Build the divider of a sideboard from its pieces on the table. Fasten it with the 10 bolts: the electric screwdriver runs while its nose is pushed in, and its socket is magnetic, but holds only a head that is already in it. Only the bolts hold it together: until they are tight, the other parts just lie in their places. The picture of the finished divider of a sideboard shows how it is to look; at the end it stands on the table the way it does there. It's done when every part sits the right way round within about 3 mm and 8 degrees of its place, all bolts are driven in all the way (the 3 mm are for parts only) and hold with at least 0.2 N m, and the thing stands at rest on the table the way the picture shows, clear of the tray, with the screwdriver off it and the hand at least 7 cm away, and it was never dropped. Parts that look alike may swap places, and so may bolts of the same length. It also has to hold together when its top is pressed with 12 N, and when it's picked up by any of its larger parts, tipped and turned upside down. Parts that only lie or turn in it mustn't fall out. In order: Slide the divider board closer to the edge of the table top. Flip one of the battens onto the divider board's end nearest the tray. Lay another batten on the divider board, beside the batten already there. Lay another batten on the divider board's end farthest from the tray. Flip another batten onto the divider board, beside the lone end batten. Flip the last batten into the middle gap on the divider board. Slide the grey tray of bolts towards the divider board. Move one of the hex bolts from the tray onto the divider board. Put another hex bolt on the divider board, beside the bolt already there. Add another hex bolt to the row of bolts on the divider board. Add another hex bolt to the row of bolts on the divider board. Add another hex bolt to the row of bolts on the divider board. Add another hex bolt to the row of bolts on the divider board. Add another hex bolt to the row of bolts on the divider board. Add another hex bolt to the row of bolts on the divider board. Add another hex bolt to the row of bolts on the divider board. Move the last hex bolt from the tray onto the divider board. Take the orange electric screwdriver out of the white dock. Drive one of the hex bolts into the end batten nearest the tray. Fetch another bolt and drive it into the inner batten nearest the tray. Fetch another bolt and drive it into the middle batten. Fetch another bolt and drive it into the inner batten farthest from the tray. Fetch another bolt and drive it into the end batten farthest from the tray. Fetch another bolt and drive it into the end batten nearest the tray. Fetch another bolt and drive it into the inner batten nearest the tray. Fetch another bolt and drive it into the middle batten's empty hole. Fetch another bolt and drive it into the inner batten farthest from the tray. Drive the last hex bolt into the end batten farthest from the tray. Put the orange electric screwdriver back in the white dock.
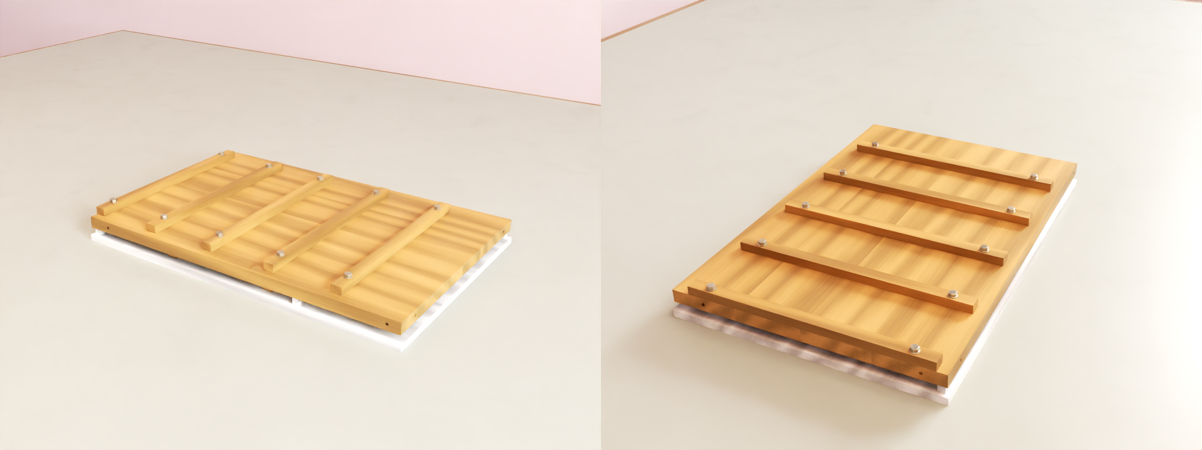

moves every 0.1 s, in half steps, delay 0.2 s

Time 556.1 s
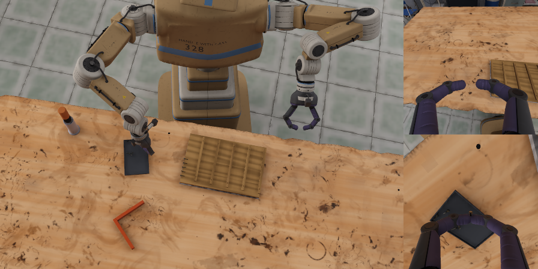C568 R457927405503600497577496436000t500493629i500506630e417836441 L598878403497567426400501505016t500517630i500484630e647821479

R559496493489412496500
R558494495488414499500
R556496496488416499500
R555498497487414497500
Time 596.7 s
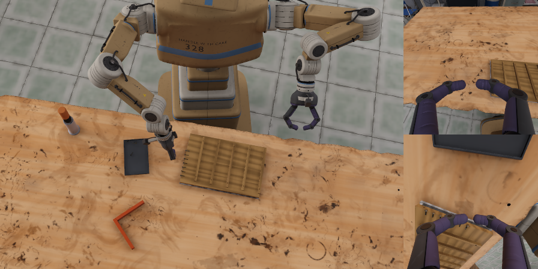C568 R481925403519598496476509597009t500487630i500512630e432829438 L598878403497567426400501505016t500517630i500484630e647821479

R398506502496426515500e464514509
R399508500496426515500e465514511
R408506499496434513500e467514510
R423500503496444511500
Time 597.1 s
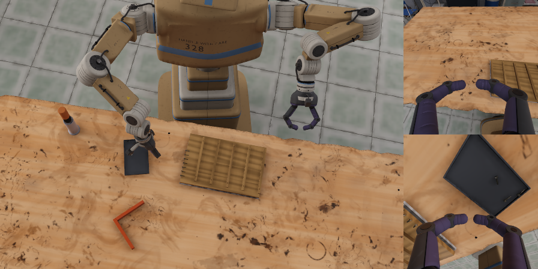C568 R459926403510600501428507569009t500487630i500512630e421831440 L598878403497567426400501505016t500517630i500484630e647821479

R445498501497458508500e483506506
R467500501497476508500
R484500499498488505500e497512499
hold
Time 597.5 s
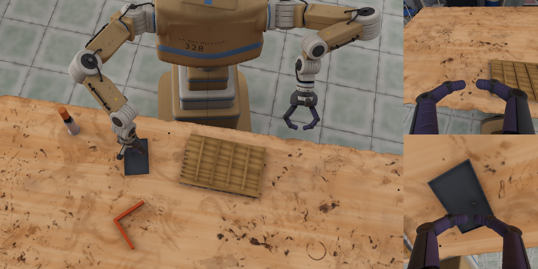C568 R444927403503600500408503539009t500487630i500512630e414833443 L598878403497567426400501505016t500517630i500484630e647821479

R501496502500500500500
hold
hold
hold
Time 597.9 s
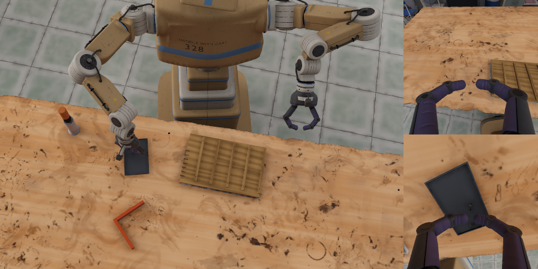C568 R443927403502600500407501536009t500487630i500512630e414834443 L598878403497567426400501505016t500517630i500484630e647821479

hold
R499498503
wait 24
R499502503500502500500
R498510501500504500500
R500518500500506500500
R502528499500508500500
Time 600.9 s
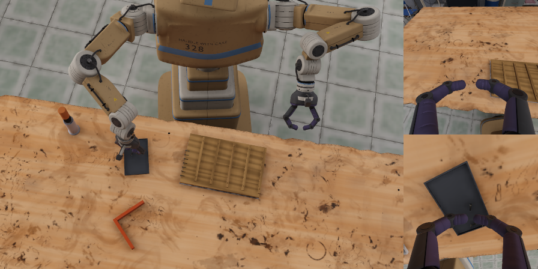C568 R443928403502600500407501537009t500487630i500512630e414834443 L598878403497567426400501505016t500517630i500484630e647821479

R502528499500508500500
R500522500
R499514503
R500508504
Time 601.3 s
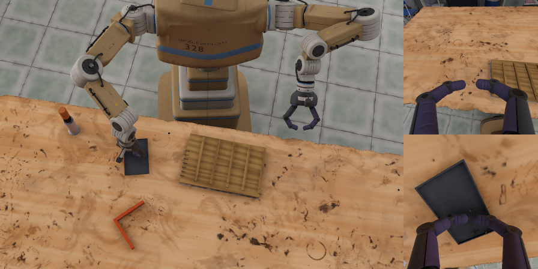C568 R443934402501600501409501542009t500487630i500512630e415839442 L598878403497567426400501505016t500517630i500484630e647821479

R501504502
hold
R501500502
hold
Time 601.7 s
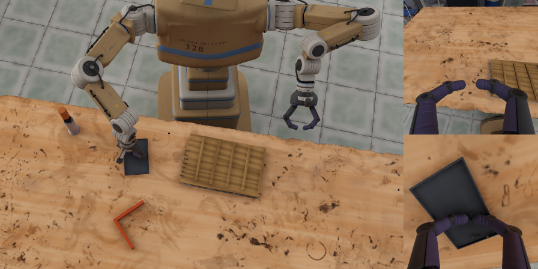C568 R443936402501600501409501542008t500487630i500512630e415840441 L598878403497567426400501505016t500517630i500484630e647821479

Rt500500501i500501501
hold
hold
hold
Rt500499501
Ri500501501
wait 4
Rt500500501i500500501
Rt500504501i500496501
hold
R498500501t500504500i500495500
Rt500504500i500495500
Rt500504500i500495500
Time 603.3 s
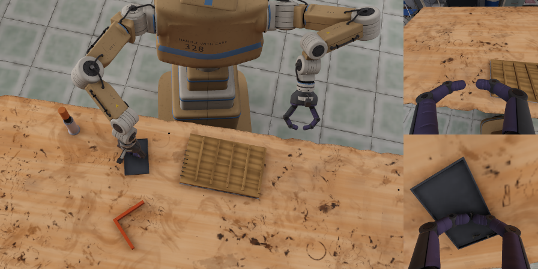C568 R444936402501600500409501541003t500491630i500510631e415840441 L598878403497567426400501505016t500517630i500484630e647821479

Rt500500499i500498499
Ri500497498
Rt500500498
Rt500502499i500497498
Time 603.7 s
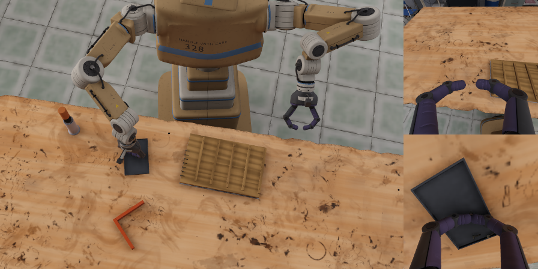C568 R443936402501600500409501541000t500493630i500507631e415840441 L598878403497567426400501505016t500517630i500484630e647821479

R499498503i500497499
hold
hold
hold
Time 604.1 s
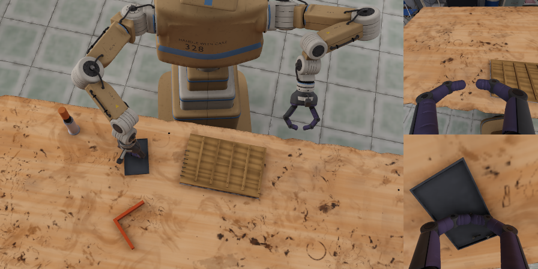C568 R443936402501600500409501541000t500492629i500506630e415840441 L598878403497567426400501505016t500517630i500484630e647821479

hold
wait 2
R499498503
R499496503
R499492503
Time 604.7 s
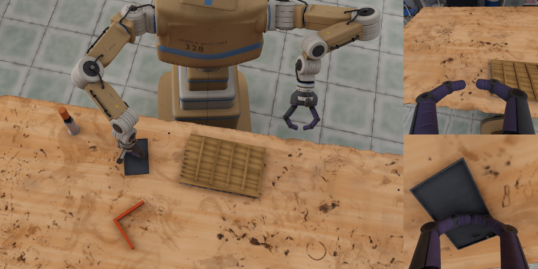C568 R443936402501600500409501541000t500492630i500506630e415840441 L598878403497567426400501505016t500517630i500484630e647821479

R499484503
R503476501499502498500
R514468502499510498500
R531466504501520497500
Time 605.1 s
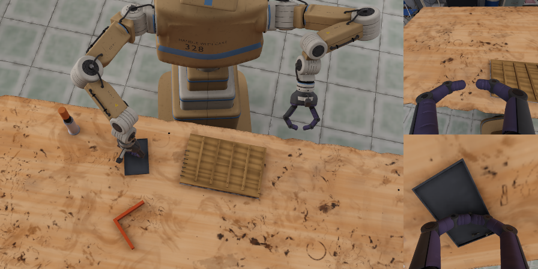C568 R443934402502600500409501542000t500493630i500506630e414839442 L598878403497567426400501505016t500517630i500484630e647821479

R554472509503534492500
R572480513504548489500
R585490513504560489500
R593496511504568487500
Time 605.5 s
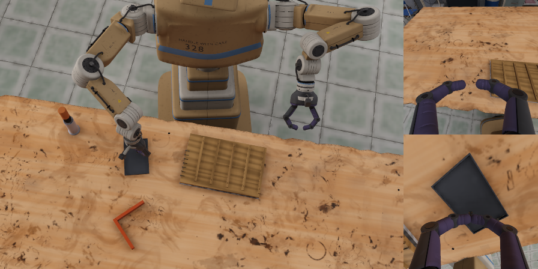C568 R452928403506600500419504559000t500493630i500506630e416837442 L598878403497567426400501505016t500517630i500484630e647821479

R595494510504568485500
R599492510504570485500e536512482
R596494512504570487500
R597494514504570485500
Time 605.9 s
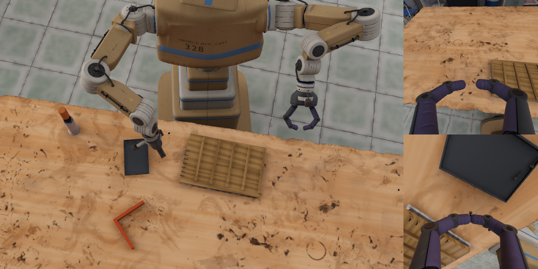C568 R472927404515599498457508590000t500493630i500506630e421840438 L598878403497567426400501505016t500517630i500484630e647821479

R586498515503562487500
R573500512502552490500
R552508510501536493500
R530510505501522493500
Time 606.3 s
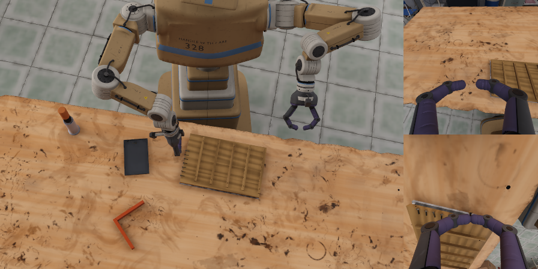C568 R492926407521597492506507600000t500493630i500506630e430843434 L598878403497567426400501505016t500517630i500484630e647820478

R513508503
R502504504499502498500
R499502503
hold
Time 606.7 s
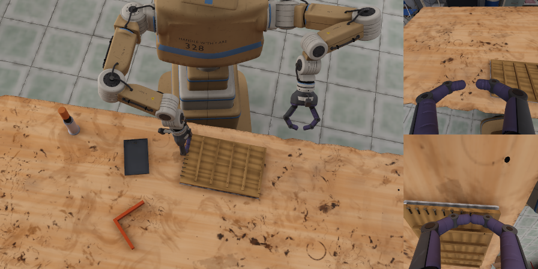C568 R498929407523597490520506598000t500493630i500506630e434846433 L598878403497567426400501505016t500517630i500484630e647820478

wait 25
Ri500497498
R499500503t500501500
R499504503
R498504501
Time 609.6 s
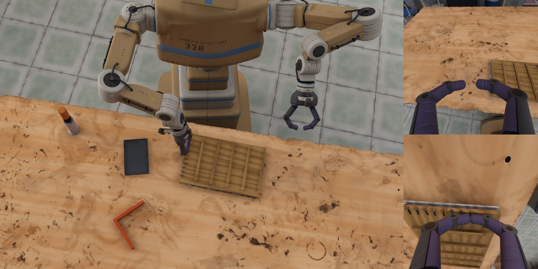C568 R499929407523597489520506598000t500493630i500506630e434847433 L598878403497567426400501505016t500517630i500484630e647820478

R498504501
R501502502
Ri500498499
R503500501
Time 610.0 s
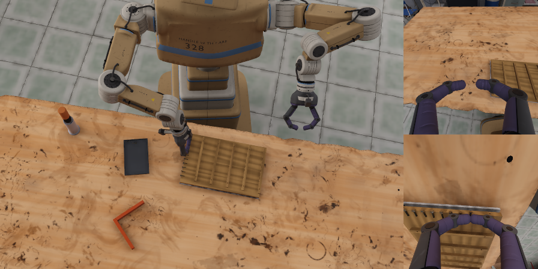C568 R499930407523597489520506598000t500493630i500506630e434848433 L598878403497567426400501505016t500517630i500484630e647820478

R503500501
R502500504
hold
hold
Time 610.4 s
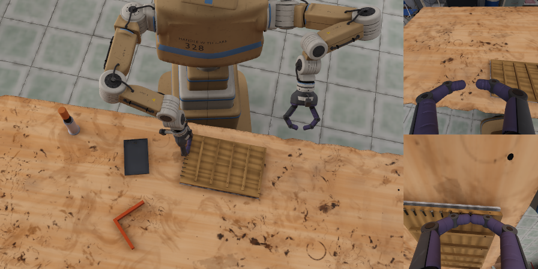C568 R499930407523597489520506598000t500492630i500506630e435848433 L598878403497567426400501505016t500517630i500484630e647820478

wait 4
Rt500501500
Ri500499500
Rt500499500i500501500
Rt500497500i500503500
hold
hold
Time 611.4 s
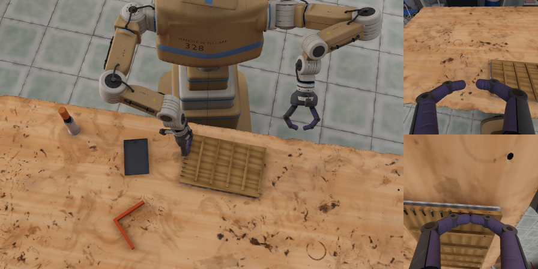C568 R500930407523597489520506598000t500492630i500506630e435848433 L598878403497567426400501505016t500517630i500484630e647820478

Rt500498501i500503501
Rt500498501i500503501
R499498503t500497501i500504501
R499496503
R497492504t500497501i500504502
R497484504i500502501
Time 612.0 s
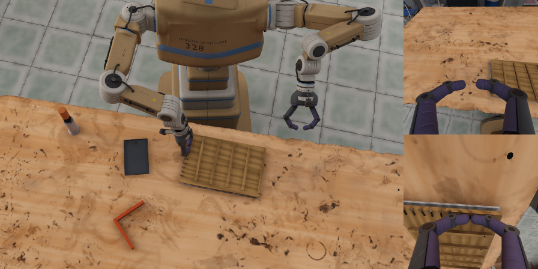C568 R500931407523597489520506598003t500489629i500509629e435848433 L598878403497567426400501505016t500517630i500484630e647820478

R498476501
R501468502t500501500
R499466503t500501500
R499476503
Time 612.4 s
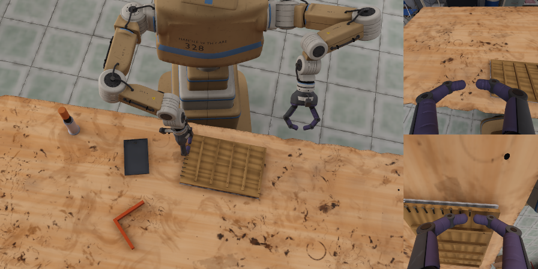C568 R500928408523597489520506598009t500487630i500512631e435846433 L598878403497567426400501505016t500517630i500484630e647820478

hold
hold
hold
hold
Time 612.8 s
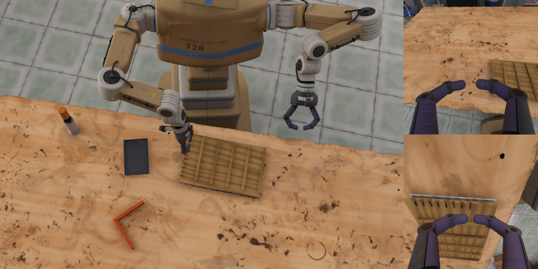C568 R500923408523597489520506598008t500487630i500512631e435844433 L598878403497567426400501505016t500517630i500484630e647820478

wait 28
R495498503500496500500t500498500i500502500
R488500504498488501500
R475502504497472504500t500497500i500503500
R457502504496454506500
R442502505495440507500t500498500i500502500
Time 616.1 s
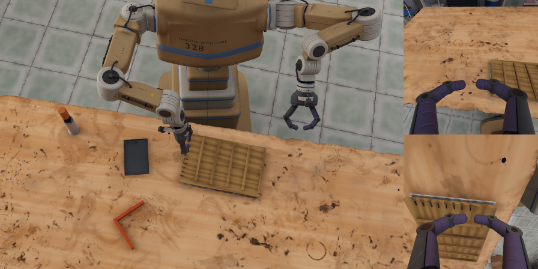C568 R497924408523597491509507599012t500485630i500514631e433843434 L598878403497567426400501505016t500517630i500484630e647820478

R432502507493426508500e462482514
R428502507493420508500t500498500i500502500
R426500508494418510500
R424498509494418510500t500498500i500502500
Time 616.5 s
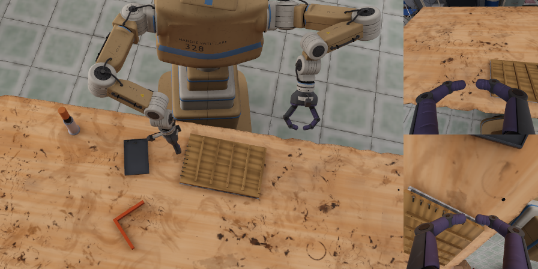C568 R484925409521598497458511590016t500483630i500516631e425840437 L598879403497567426400501505016t500517630i500484630e647821479

R424502509494418510500
R428500507493418508500
R431500506493420508500
R430500504492418511500e486478512
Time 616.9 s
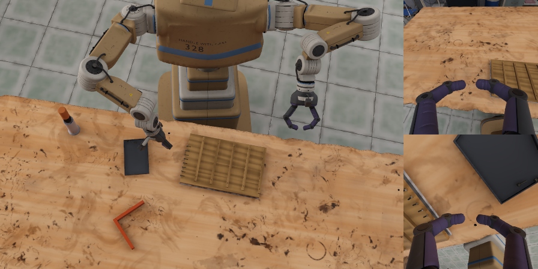C568 R470926410515599502418511556019t500482630i500517631e420838439 L598878403497567426400501505016t500517630i500484630e647821479

R428502505492420511500
R430502504494424510500
R435502504493430508500
R451498505495446507500
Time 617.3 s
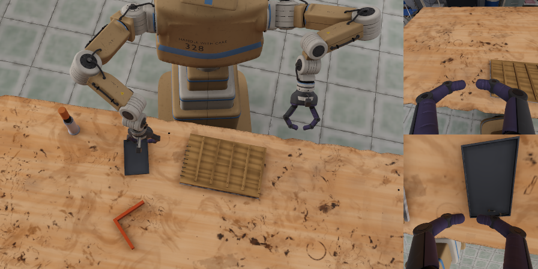C568 R454926411507600503400507498020t500482630i500518631e414834443 L598878403497567426400501505016t500517630i500484630e647820479

R468498507498464505500
R483498506499480503500
hold
hold
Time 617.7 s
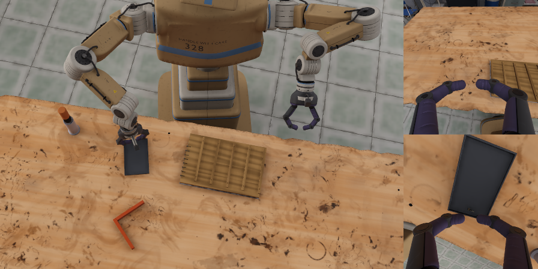C568 R445927412502600502407502464020t500482630i500518631e410832446 L598878403497567426400501505016t500517630i500484630e647821479

R499498503
hold
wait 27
R499506503
R498518505500498500500
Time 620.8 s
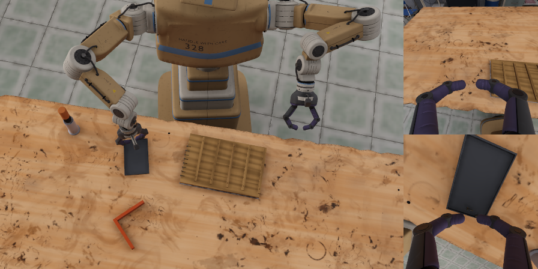C568 R445927412502600501407502462020t500482630i500518631e409832447 L598878403497567426400501505016t500517630i500484630e647821479

R498526505
R498530505500498500500
R499526503
R499518503e497524495
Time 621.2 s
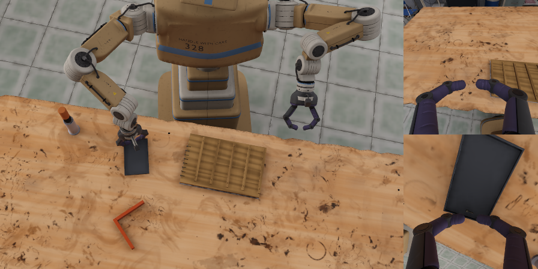C568 R444931413501600502408502461020t500482630i500518631e409834446 L598878403497567426400501505016t500517630i500484630e647821479

R501510502
R501506502
R501504502
R502502504
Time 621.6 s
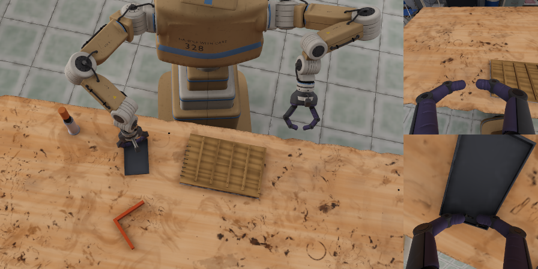C568 R444936413501600502408502461019t500482630i500518631e409838445 L598878403497567426400501505016t500517630i500484630e647820479

hold
hold
hold
hold
Ri500501501
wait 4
Rt500498501
hold
hold
Rt500501501i500499502
Rt500505501i500496501
R499500503t500505500
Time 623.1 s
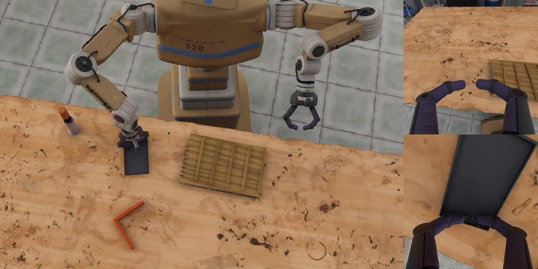C568 R445936413501600501408502461020t500482630i500518630e409839445 L598878403497567426400501505016t500517630i500484630e647820478

R499500503t500504500i500495500
Rt500503500i500495500
Rt500503500i500495500
Rt500503500i500496500
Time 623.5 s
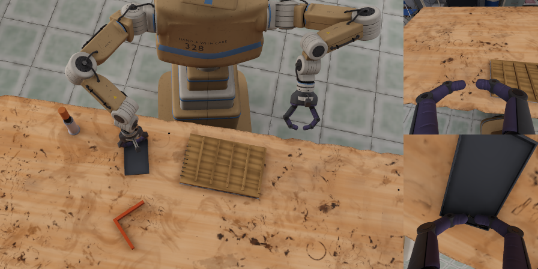C568 R445936413501600501408502461010t500487630i500513630e409839445 L598878403497567426400501505016t500517630i500484630e647820478

Rt500503500i500496500
Rt500503500i500496500
Rt500503501i500496501
Rt500503501i500496501
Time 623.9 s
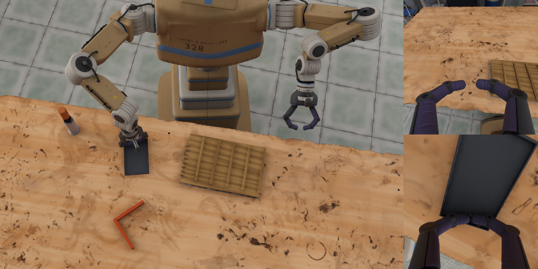C568 R445936413501600502408502461001t500490630i500508630e409839445 L598878403497567426400501505016t500517630i500484630e647820479

Rt500499500i500500501
Rt500501499i500497498
Rt500501498
Rt500502499i500497498
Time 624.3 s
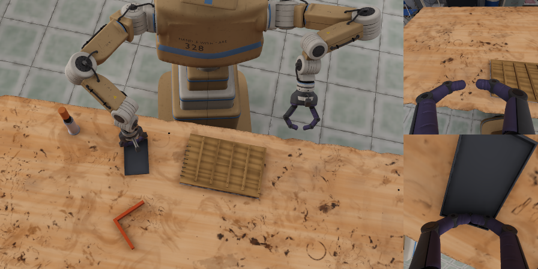C568 R445936413501600501408502461000t500492630i500506631e409839445 L598878403497567426400501505016t500517630i500484630e647820479

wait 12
R499498503
R501494502
R501484502
R501474502500502500500
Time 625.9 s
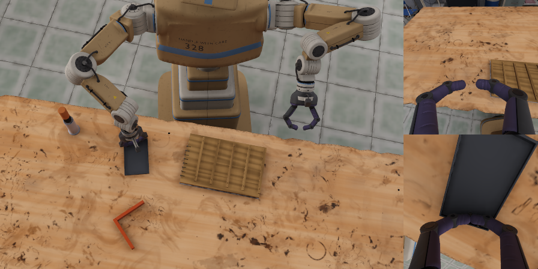C568 R445936413501600502408502461000t500492629i500506630e409839445 L598878403497567426400501505016t500517630i500484630e647820479

R507466501500510500500
R518464500501520497500
R535470503504538496500
R549480504506556495500
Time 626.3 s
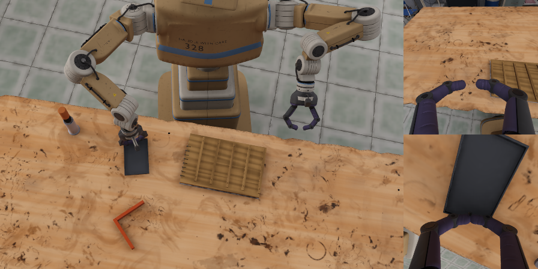C568 R445931413502600501407502464000t500492629i500506630e409836445 L598878403497567426400501505016t500517630i500484630e647820479

R559492502505570493500
R565498501506578490500
R571498502506580490500
R574496505506582490500
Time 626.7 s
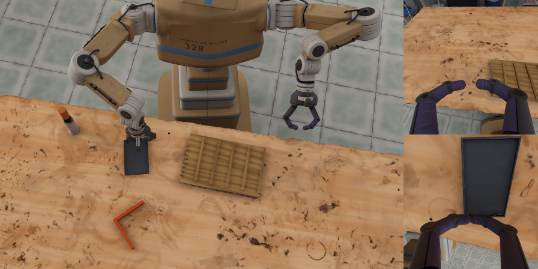C568 R455927413507600503400507503000t500492629i500506630e413836443 L598878403497567426400501505016t500517630i500484630e647820478

R576496504508584489500e529514483
R572498501508582489500
R573500499506582490500
R573502499507582492500
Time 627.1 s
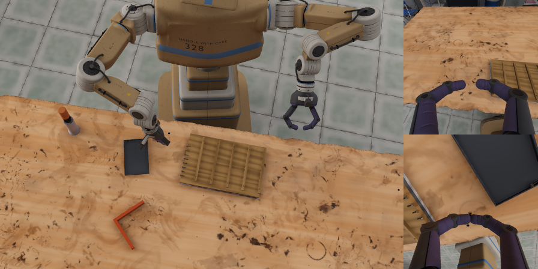C568 R471927413515599502421511560000t500492629i500506630e418840439 L598878403497567426400501505016t500517630i500484630e647820479

R572500500506580490500
R570498501506580490500
R563500504506572490500
R551502503505560493500
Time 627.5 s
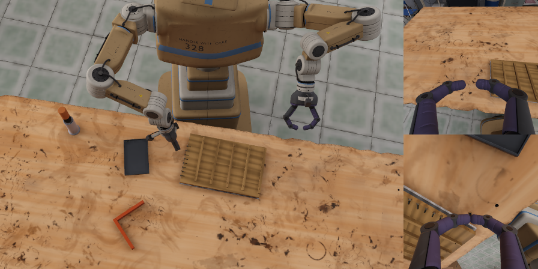C568 R488927412521598496471510595000t500492629i500506630e426844435 L598878403497567426400501505016t500517630i500484630e647821479

R532506502504542494500
R518508500501526497500
R507506501
R501504502499502498500
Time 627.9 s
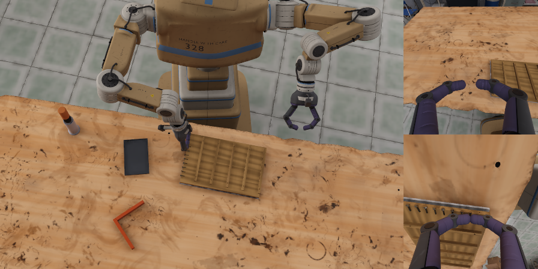C568 R499929412523597490515506599000t500492629i500506630e433848433 L598878403497567426400501505016t500517630i500484630e647820479

hold
hold
hold
hold
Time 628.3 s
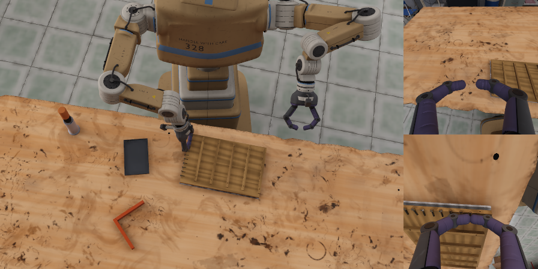C568 R500930412523597489520506598000t500492629i500506630e434849433 L598878403497567426400501505016t500517630i500484630e647821479

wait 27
R496498502
R494496501
R494498501t500501500
R496500502i500498499
R499502503
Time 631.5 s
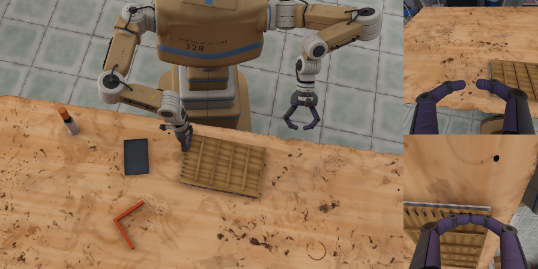C568 R499930412523597489520506598000t500492629i500506630e434849433 L598878403497567426400501505016t500517630i500484630e647821479

R501500502
R503498501
hold
R502498499
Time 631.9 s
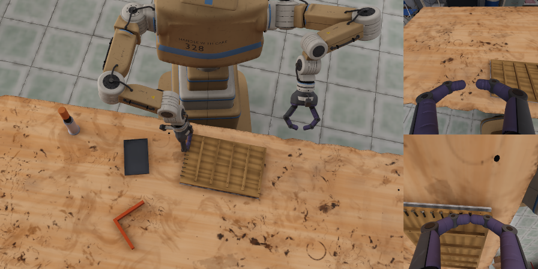C568 R500930412523597489520506598000t500492630i500506630e434850433 L598878403497567426400501505016t500517630i500484630e647821479

hold
R501498502
hold
hold
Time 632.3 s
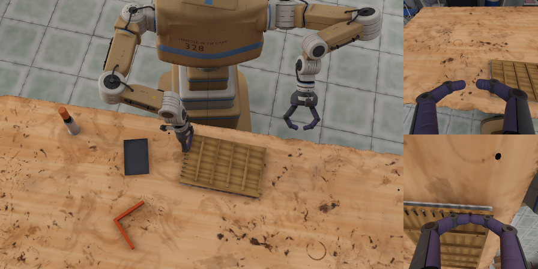C568 R500930411523597489520506598000t500492630i500506630e434849433 L598878403497567426400501505016t500517630i500484630e647821479

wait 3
Rt500501500i500499500
Rt500499500i500501500
Rt500497500i500503500
R499498503
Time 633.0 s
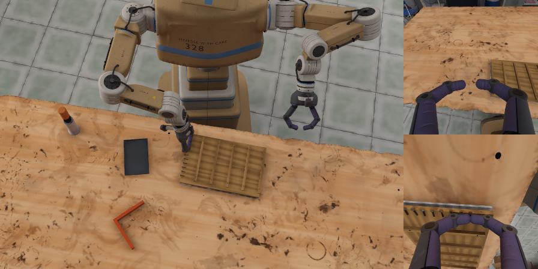C568 R500930411523597489520506598000t500492630i500506630e434849433 L598878403497567426400501505016t500517630i500484630e647821479

hold
Rt500498500i500502500
Rt500499500i500502500
R497496504t500499500
